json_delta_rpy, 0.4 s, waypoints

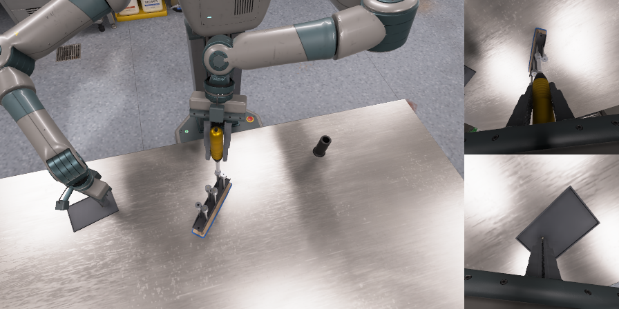R 499 -524 15, 0 0 -100, -59 -81 0, 2. L 558 -146 277, 39 -14 -91, 34 94 0, 33. Camera 922 -217 922, -48 15 -87, 25 97 3

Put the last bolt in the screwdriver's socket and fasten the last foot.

{"right": {"position": {"x": 0.1, "y": 0.1, "z": -0.3}, "grip": 0.00}, "left": {"position": {"x": -1.4, "y": 1.5, "z": -1.4}, "grip": 0.00}}
